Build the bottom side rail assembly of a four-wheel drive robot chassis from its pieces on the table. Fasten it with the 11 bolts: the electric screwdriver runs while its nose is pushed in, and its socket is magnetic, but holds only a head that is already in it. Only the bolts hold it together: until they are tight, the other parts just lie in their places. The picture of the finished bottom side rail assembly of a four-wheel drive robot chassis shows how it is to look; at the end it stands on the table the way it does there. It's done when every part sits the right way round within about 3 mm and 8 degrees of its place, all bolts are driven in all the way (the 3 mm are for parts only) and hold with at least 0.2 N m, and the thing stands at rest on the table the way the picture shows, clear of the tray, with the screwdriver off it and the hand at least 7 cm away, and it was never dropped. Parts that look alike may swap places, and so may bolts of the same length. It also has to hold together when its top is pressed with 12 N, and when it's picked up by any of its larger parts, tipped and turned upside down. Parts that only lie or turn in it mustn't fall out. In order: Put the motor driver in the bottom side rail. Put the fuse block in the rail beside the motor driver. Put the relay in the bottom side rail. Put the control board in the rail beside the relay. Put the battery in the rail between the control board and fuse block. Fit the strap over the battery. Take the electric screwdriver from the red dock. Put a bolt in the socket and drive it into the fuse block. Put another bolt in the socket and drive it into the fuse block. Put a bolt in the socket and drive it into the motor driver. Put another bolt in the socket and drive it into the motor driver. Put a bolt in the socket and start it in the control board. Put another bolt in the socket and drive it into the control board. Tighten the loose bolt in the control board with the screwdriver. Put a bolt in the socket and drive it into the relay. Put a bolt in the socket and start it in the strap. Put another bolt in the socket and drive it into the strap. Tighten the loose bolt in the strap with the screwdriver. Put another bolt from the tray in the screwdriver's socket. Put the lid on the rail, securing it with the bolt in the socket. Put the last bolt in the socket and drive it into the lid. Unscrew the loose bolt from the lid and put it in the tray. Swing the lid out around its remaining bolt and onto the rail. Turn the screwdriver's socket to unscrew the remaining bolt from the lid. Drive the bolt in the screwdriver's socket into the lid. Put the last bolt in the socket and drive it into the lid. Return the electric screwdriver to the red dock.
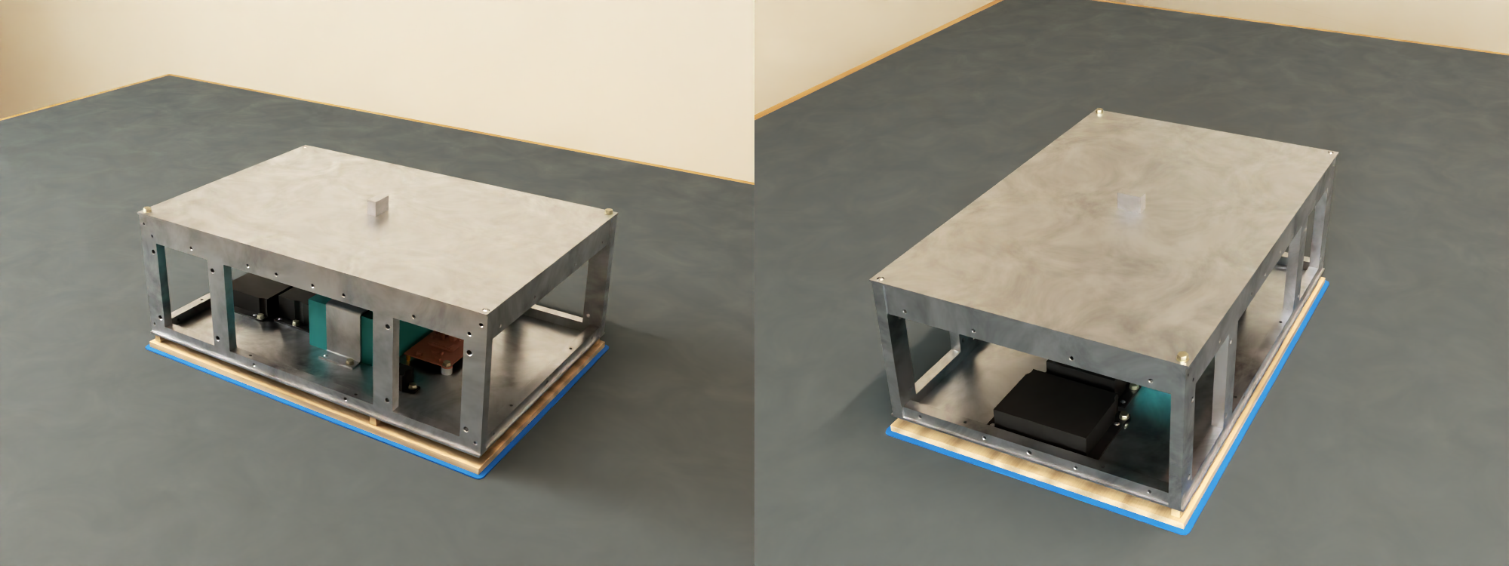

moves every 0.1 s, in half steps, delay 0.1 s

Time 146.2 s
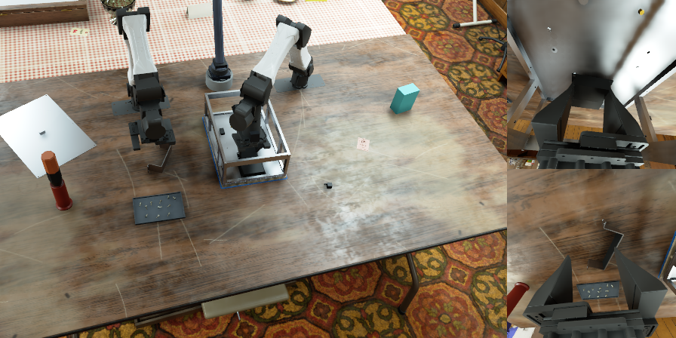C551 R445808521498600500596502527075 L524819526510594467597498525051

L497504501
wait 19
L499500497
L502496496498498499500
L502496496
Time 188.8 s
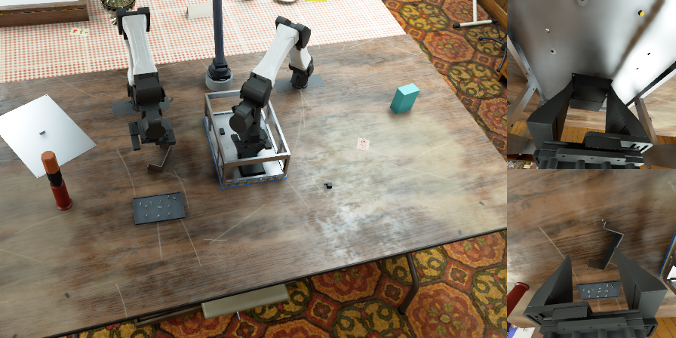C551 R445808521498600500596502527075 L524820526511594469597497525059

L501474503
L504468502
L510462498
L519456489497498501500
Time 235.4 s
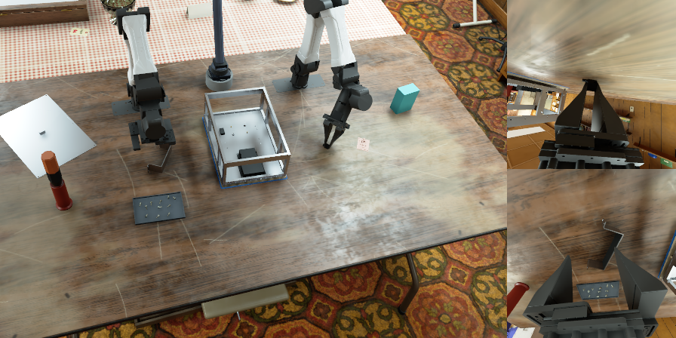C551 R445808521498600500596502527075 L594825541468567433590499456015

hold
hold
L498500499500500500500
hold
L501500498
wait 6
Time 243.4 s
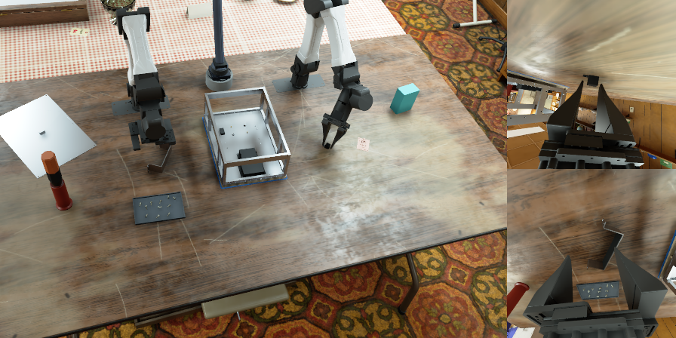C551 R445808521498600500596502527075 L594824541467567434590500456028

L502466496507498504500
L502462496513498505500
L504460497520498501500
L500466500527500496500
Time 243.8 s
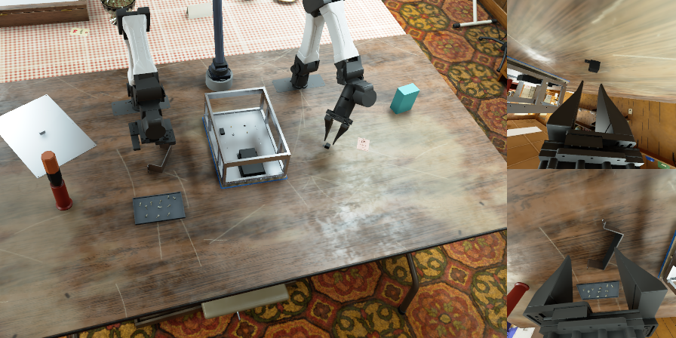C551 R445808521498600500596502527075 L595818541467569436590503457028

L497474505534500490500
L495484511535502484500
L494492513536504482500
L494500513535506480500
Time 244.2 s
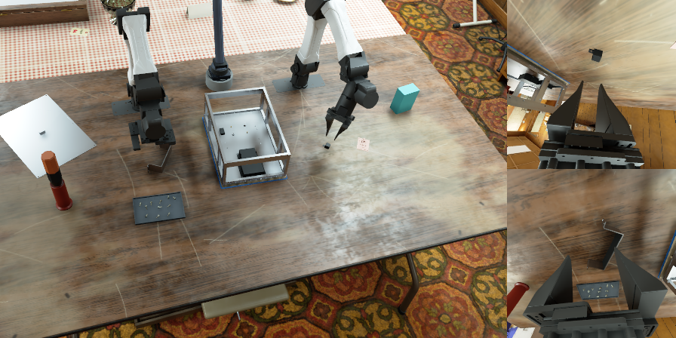C551 R445808521498600500596502527075 L595812541470580449590507457028

L495506511534506477500
L499514511532504476500
L502524510530504475500
L507532508525502477500
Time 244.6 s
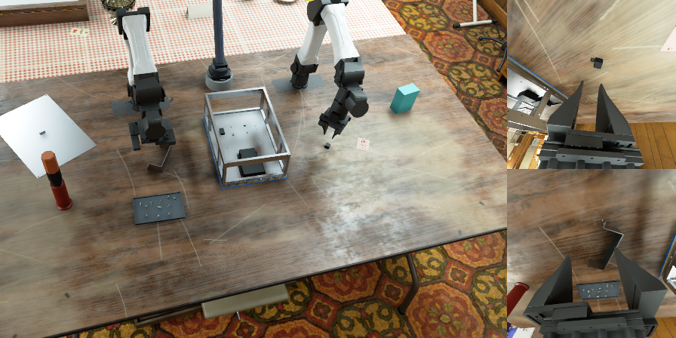C551 R445808521498600500596502527075 L593812543482594472589504454028

L511534505519500480500
L512532504514500485500
L510526503509498491500
L506516501503498495500
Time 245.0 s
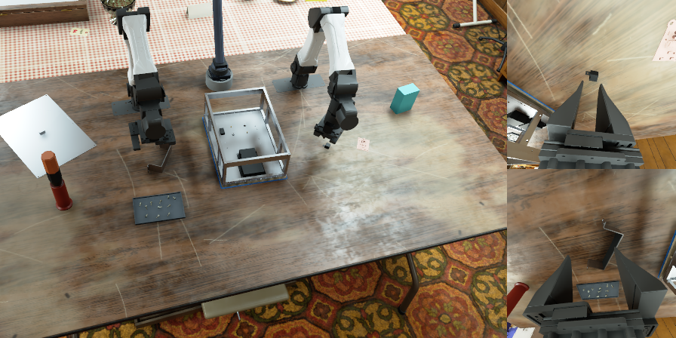C551 R445808521498600500596502527075 L595818543494599486589498454028

hold
hold
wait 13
L499504497
L496510494
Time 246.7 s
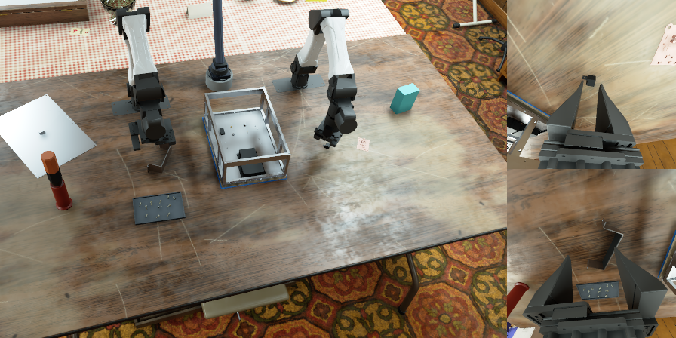C551 R445808521498600500596502527075 L595819544496599487589497454028

L496518496
L496526498
L500520500
hold
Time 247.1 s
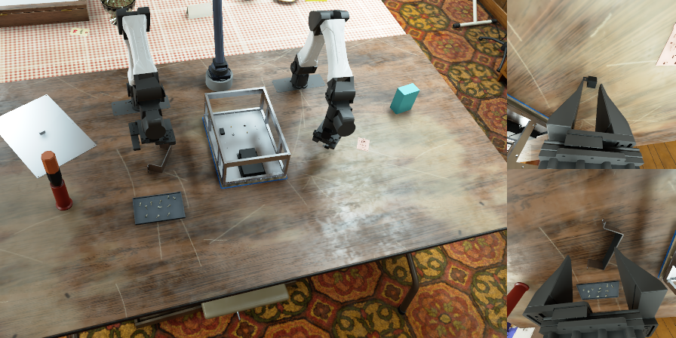C551 R445808521498600500596502527075 L595822543496599487589497454028

hold
L500502500500498500495
hold
hold
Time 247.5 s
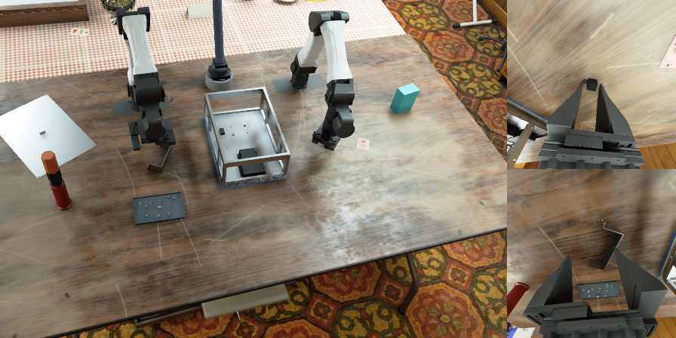C551 R445808521498600500596502527075 L595824543496599487589497455026

L501502498501500498495
hold
L501500498500500500495
hold
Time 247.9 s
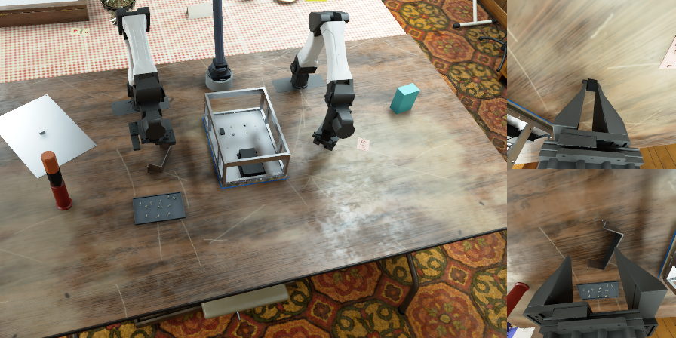C551 R445808521498600500596502527075 L595824543497599487589497455018

L500500500500500500496
hold
L500500500500500500496
L500500500500500500505
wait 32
L500498500
L498492499
L493478496500504496500
L484462492499508493500
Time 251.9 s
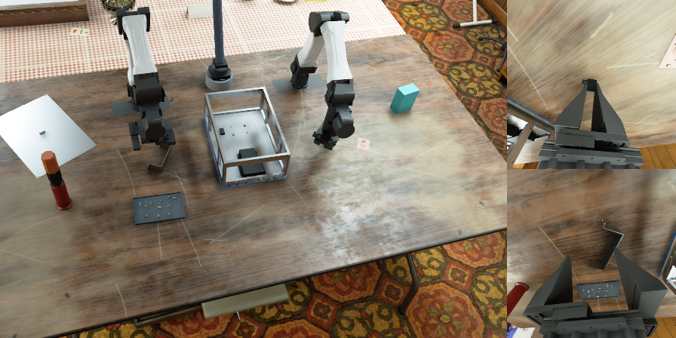C551 R445808521498600500596502527075 L595823543497599487589497455015

L468446488498514490500
L454430484496520489500
L440422481496528491500
L430418478496534496500
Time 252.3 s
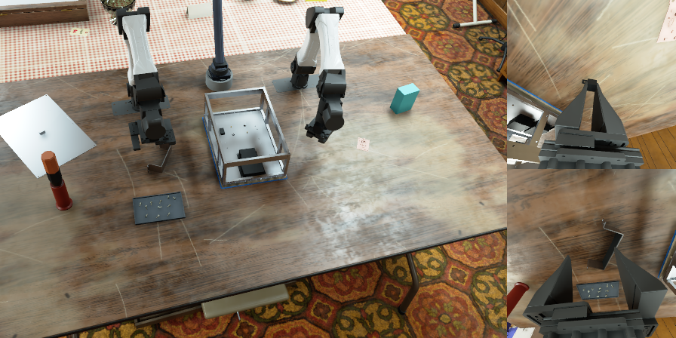C551 R445808521498600500596502527075 L589814540501599486584492447015

L420420482497536501500
L410424488500538504500
L402430500502538505500
L396438510504540506500
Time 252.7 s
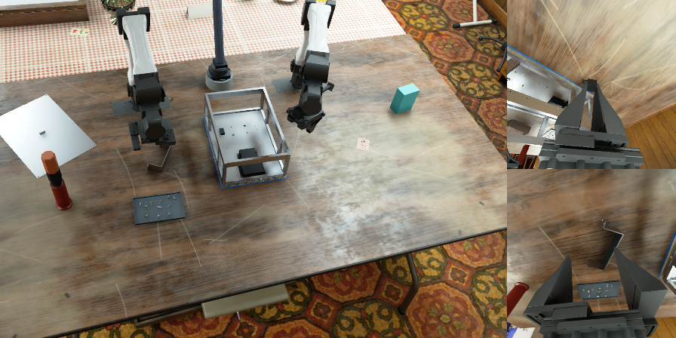C551 R445808521498600500596502527075 L572797536497599484568490427015

L397452522506538505500
L400468530509536505500
L405486537508532502500
L410504542507528499500
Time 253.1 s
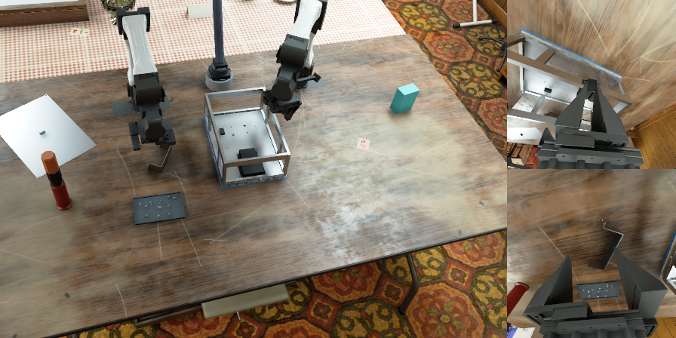C551 R445808521498600500596502527075 L554789540491599489548495413015

L418526544506524496500
L427546544504520497500
L439568541501518498500
L452588534500514500500
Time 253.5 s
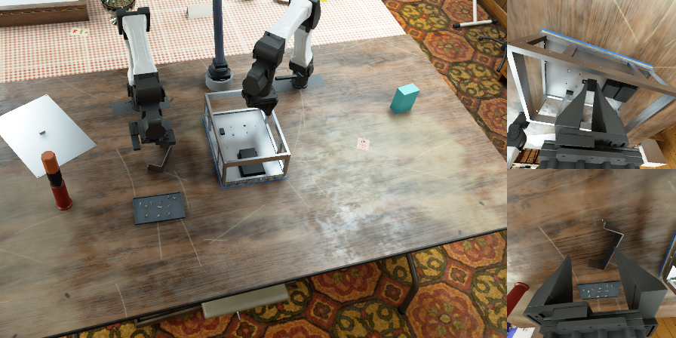C551 R445808521498600500596502527075 L539795547491599494534498406015

L468594529499510502500
L483590525499506502500
L492574521498504504500
L499554515
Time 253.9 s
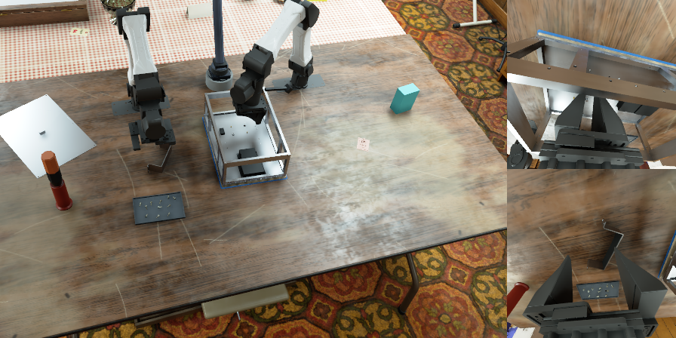C551 R445808521498600500596502527075 L534813553490599494528497404015

L500534509499502502500
hold
hold
L500500500
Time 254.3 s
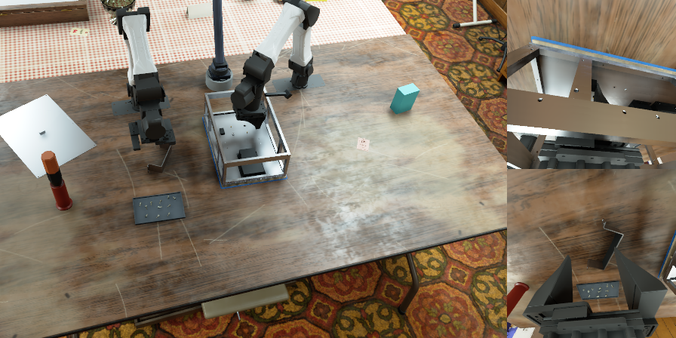C551 R445808521498600500596502527075 L534818554490599494528497404015

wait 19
L497502501
L495504502501502503500
L493504501
L493504501501502503500
L493504501
hold
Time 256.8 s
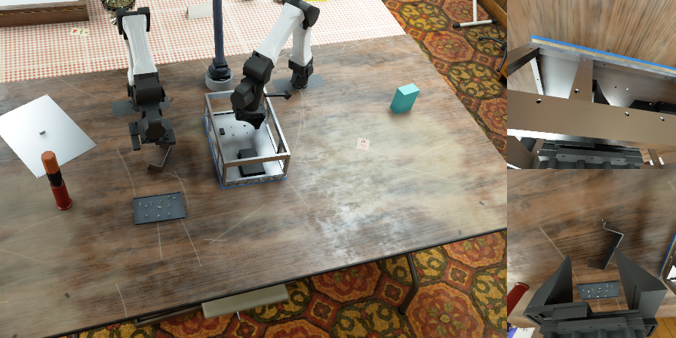C551 R445808521498600500596502527075 L533819554488599494527497404015

hold
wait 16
L500502500
L501504498
L500506500
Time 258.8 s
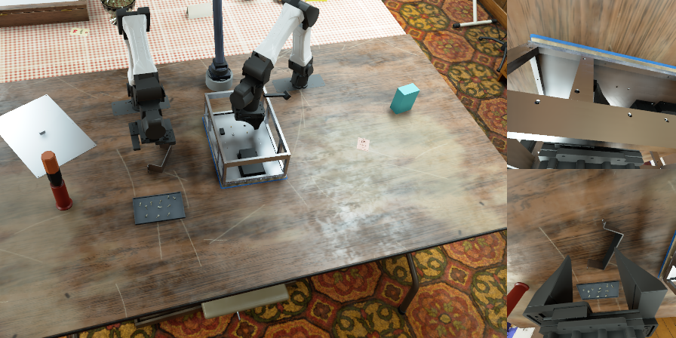C551 R445808521498600500596502527075 L533819554488599494527498404015

L500506500498502499500
L500506500
hold
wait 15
L498502499500500500515
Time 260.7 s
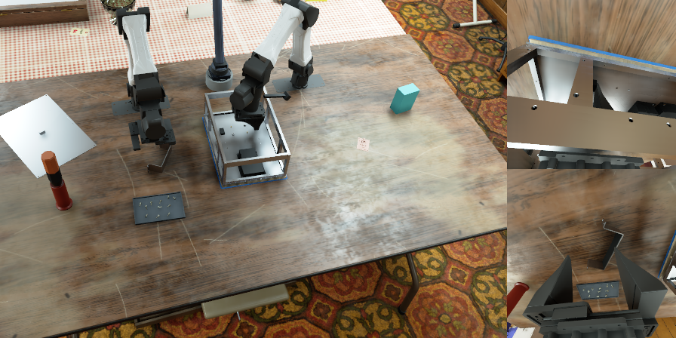C551 R445808521498600500596502527075 L533820554488599494526497404015

L500502500500500500508
L500500500498500499497
hold
L499498497500500500497
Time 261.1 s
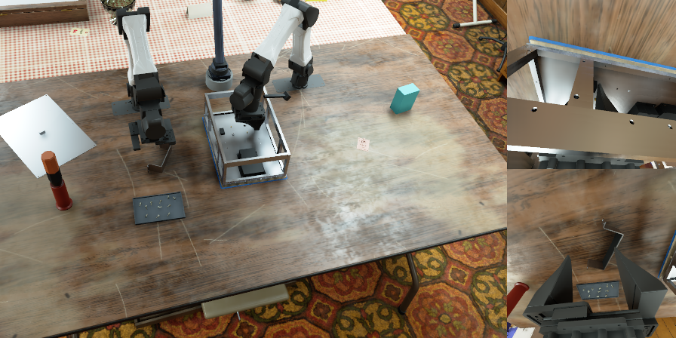C551 R445808521498600500596502527075 L533820554489599494526497404026

hold
hold
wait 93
L500498500
L500494500
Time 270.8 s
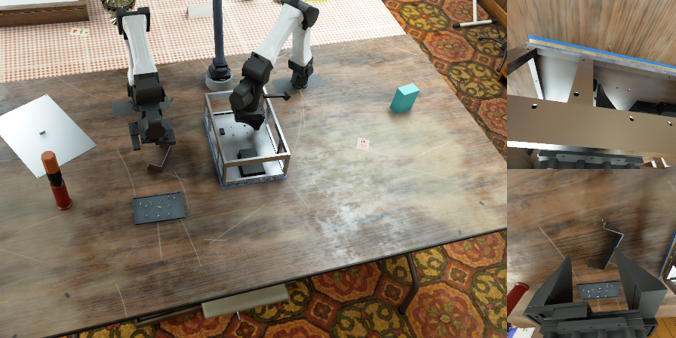C551 R445808521498600500596502527075 L533820554489599494526497403023

L500486500
L501478498
L502466496499496502500
L500452496496490504500
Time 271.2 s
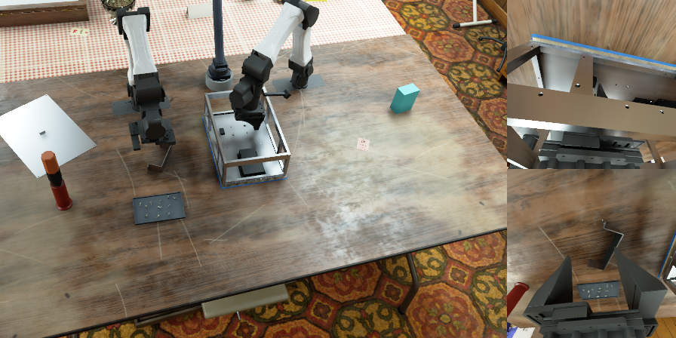C551 R445808521498600500596502527075 L533817554489599494526497403023

L503440495495482506500
L504432496495474509500
L510430494495468509500
L514432494495464509500
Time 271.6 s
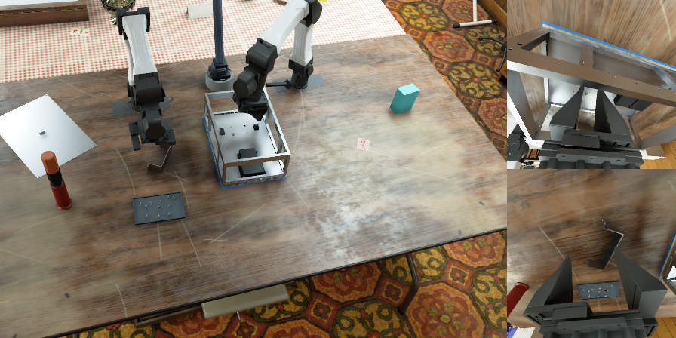C551 R445808521498600500596502527075 L533806553486598489538495408023

L520440492497460510500
L524450492498458508500
L527460491499458506500
L528468489499458506500
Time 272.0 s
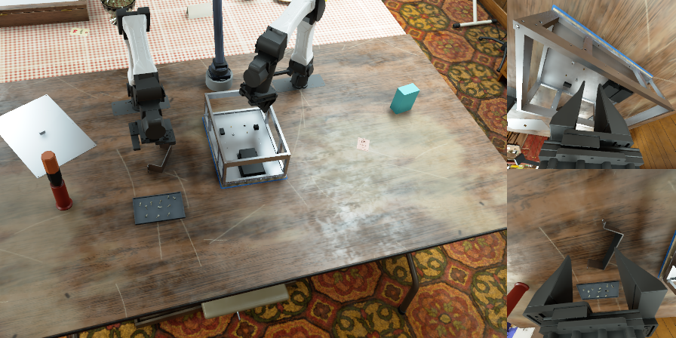C551 R445808521498600500596502527075 L537795552485597483561496421023

L529476488500458504500
L530480486501458503500
L534486486501458503500
L537492485501458503500
